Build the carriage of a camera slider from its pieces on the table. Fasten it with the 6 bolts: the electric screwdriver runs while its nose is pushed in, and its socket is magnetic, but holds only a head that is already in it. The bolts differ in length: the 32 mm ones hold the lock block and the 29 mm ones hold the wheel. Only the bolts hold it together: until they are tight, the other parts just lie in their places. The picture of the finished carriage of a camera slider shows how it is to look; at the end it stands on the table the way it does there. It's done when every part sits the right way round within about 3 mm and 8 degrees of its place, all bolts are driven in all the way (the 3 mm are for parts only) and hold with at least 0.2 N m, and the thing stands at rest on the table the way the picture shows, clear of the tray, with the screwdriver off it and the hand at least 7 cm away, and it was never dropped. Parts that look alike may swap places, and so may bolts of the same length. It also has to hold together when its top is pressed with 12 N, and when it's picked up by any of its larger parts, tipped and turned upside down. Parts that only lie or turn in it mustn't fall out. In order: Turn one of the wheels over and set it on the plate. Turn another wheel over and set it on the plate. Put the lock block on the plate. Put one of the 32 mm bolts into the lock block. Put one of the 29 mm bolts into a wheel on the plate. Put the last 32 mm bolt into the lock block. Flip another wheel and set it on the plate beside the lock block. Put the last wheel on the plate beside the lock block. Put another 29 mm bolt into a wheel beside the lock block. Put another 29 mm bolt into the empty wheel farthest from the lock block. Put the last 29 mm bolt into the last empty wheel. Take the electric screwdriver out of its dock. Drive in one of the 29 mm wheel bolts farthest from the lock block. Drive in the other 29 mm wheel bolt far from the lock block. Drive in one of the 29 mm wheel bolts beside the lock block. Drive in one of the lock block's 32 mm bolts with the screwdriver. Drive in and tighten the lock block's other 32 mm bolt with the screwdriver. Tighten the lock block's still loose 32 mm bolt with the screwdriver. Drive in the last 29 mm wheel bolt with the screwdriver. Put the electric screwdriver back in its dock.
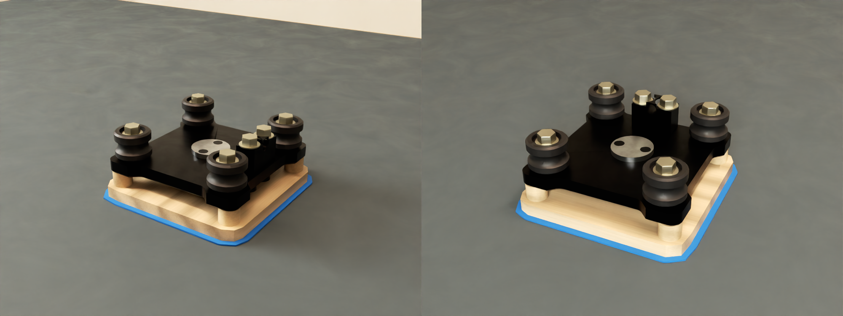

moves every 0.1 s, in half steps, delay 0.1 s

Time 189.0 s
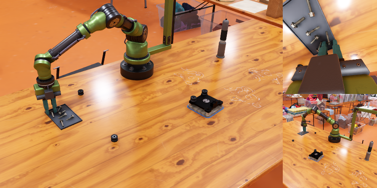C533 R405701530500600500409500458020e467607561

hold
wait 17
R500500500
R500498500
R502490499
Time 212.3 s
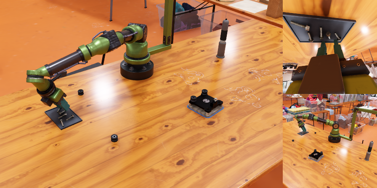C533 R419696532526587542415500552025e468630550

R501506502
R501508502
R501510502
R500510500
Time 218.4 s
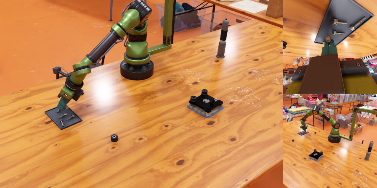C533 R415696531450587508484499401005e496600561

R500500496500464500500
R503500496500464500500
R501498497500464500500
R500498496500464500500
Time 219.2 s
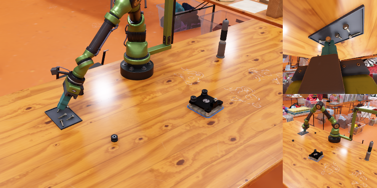C533 R416696529453586481538500408005e486589572

R503508496499474498500
R502514499501484497500
R500516500500494500500
R500512500500498500500
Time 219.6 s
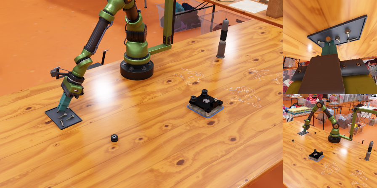C533 R416698529456586476547500412005e480589574

R500506500
hold
hold
hold
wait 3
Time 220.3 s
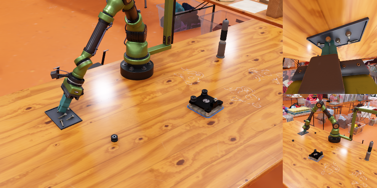C533 R416699529456587476548500412005e480589573

R500504500
R500510500
R501510502
R500508500
R501508502
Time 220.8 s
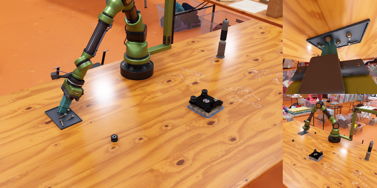C533 R416700529456587476548500412005e479590573

R500500500
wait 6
R500500500500500500514
R500500500500500500509
hold
hold
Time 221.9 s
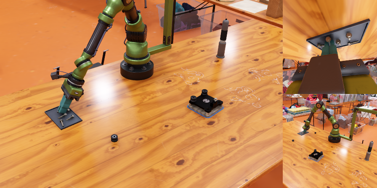C533 R416700529456587476548500412018e479590573

hold
hold
hold
R500498500
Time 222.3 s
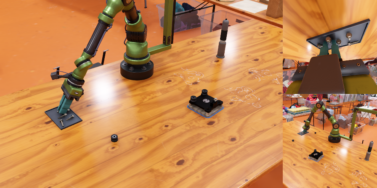C533 R416700529456587476548500412014e479590573

R500494500
R500488500
R500486500
R500488500
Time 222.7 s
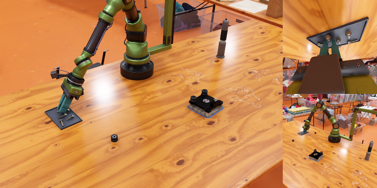C533 R416698529456587476548500412014e480588574

hold
R500498500
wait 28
R500498500
R500494500499500503505
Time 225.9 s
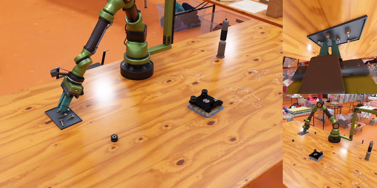C533 R416697529456586476548500412014e480588575

R501488502498500505500
R504486503494500510506
R507486505490500516500
R510488506489500523504
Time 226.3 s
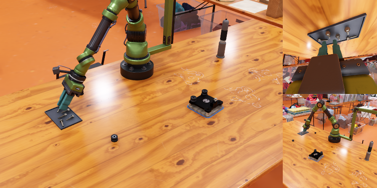C533 R417694530448580471548500412024e487588574

R512490505487500527500
R511490503483500529503
R510492506484500531500
R508496507484500531500
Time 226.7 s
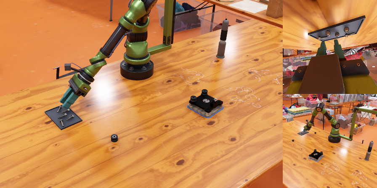C533 R419692531434566464548500412027e507596566

R508500507486500525500
R507506505490500521500
R505514504493500513500e530546480
R502514504496500506500
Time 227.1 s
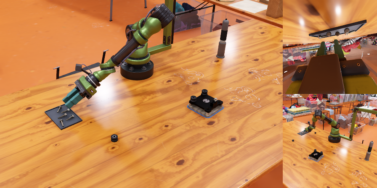C533 R421694532425551459548500412027e519609560

R501510502
hold
hold
hold
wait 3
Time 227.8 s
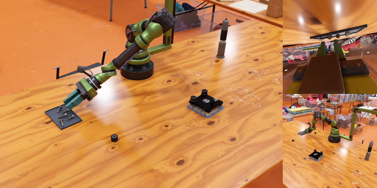C533 R421695533424551459548500412027e520611559

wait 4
R500500500500500500496
R501502497498500501500
R500506496
R500508496500500500506
R501506497
R502508499
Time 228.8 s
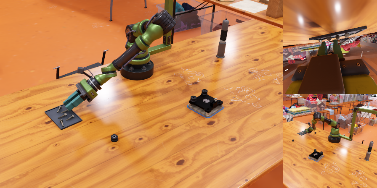C533 R421696532424550459548500412023e520613558

R502510499
R500510500
R500512500
R500512500
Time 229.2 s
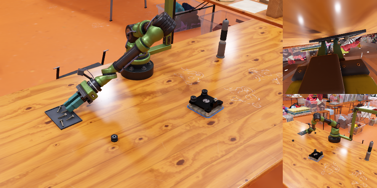C533 R421699532424550459548500412023e520615557

R498510501
R500508500
R502500499
hold
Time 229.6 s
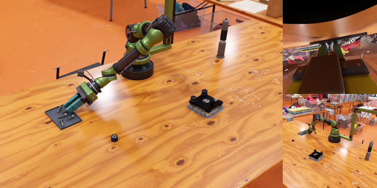C533 R421699532424549458548500412023e521616557

hold
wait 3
R500500500500500500477
hold
hold
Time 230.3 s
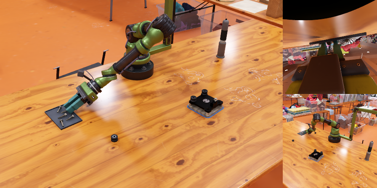C533 R421699532424550459548500412023e520616557

hold
R500500500
hold
hold
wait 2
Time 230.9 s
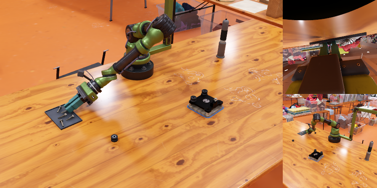C533 R421699532424550459548500412013e520616557

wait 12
R500496500
R504488498
R508478498501500497500
R525468492504502494500
R548462484507502487500
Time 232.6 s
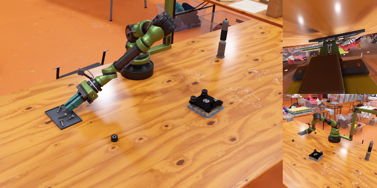C533 R422696531425552459547500412013e522610561

R568462479511504481500
R580466477512506476500
R591468476511506474500
R596472478511504474500
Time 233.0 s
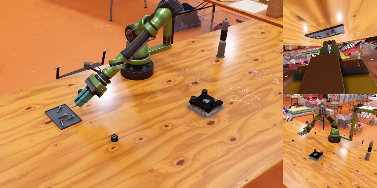C533 R438687527433565466545499410013e529597576

R598474481513504473500
R600476485513506473500e512474550
R605480489512506471500
R605484494512506471500
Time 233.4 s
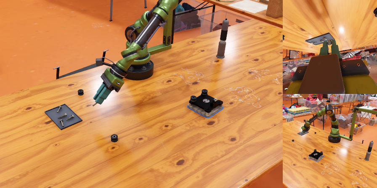C533 R460682523446581475541499409013e532590588

R605484498512506471500e496482531
R606484502511506469500
R609488507511506469500
R610490509511506469500e489486519
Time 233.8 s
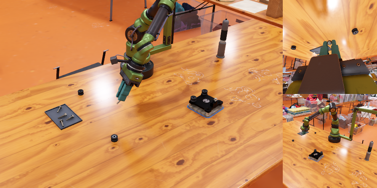C533 R484678523465592484537498407013e530586595

R608492514511504469500
R607494520510506468500
R607496524510506468500e489490514
R606498527510506468500
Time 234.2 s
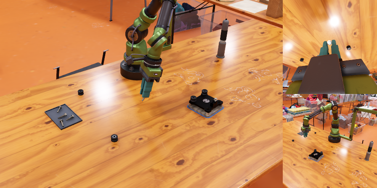C533 R508676527487599494533498406013e528583599

R606500531510506468500
R603502535510506468500e491492513
R599506539509506469500
R598510542509506469500
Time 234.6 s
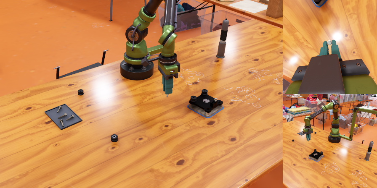C533 R533676536514599502528498404013e526581602

R591512541509506469500
R581518540508504471500e503500505
R560520530505504479500
R535522520503502487500
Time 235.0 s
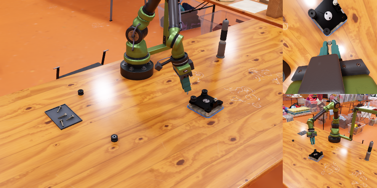C533 R551680544533594507524498403013e526581603

R516516510
R505508502501500497500
hold
hold
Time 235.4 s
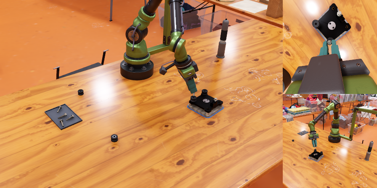C533 R553682545536593507524498403013e527581602

hold
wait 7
R500502500
R500504500
R498508501
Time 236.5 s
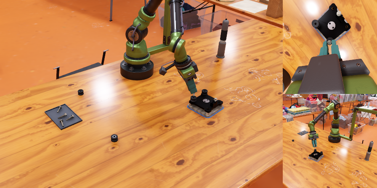C533 R553683545536593507524498403013e527582602

R500510500
R501510502
R501508502
R500506500
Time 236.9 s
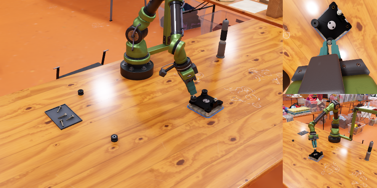C533 R553685545536593507524498403013e528582601

R500506500
R500506500
R500506500
R500506500
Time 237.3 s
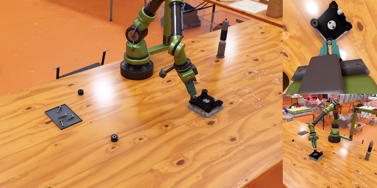C533 R553686545536593507524498403013e528583601

R500508500
R497508499
R497508499
R500508500
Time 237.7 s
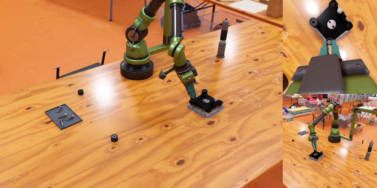C533 R553688545536593507524498403013e529583600

R501508502
R500508500
R500508500
hold
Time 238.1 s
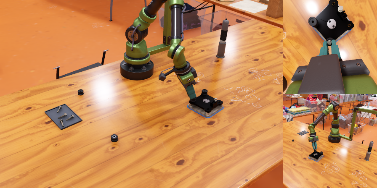C533 R553689545536593507524498403013e530584599

hold
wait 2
Re423474468
R500500500500500500515
R501498497497500499506
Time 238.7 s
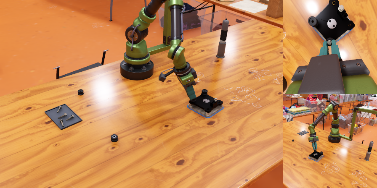C533 R553690545536593508523499403013e521581595

R502498499
hold
hold
hold
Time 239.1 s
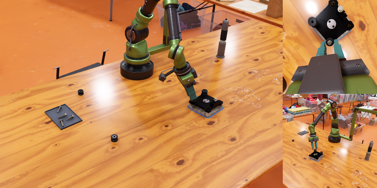C533 R553690545537593507523498403019e520581595

R500498500
R500496500
R500488500
R500478500
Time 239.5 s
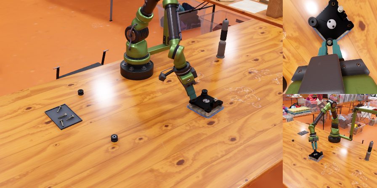C533 R553689545537593507523498403019e519580596

R500476500
R500484500
R500494500
hold
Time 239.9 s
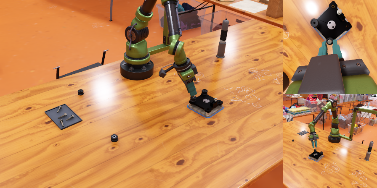C533 R553685545537593507523498403019e518579597

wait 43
R500498500
hold
R496494497499500503500
R484486490498498505500
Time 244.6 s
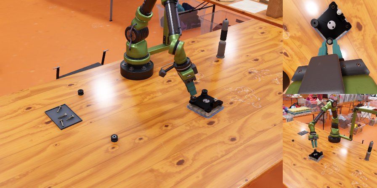C533 R553684545536593507523498403019e518579598

R469480482498496510505
R446476469497494517500
R427476459494492523500
R415482453493490526500
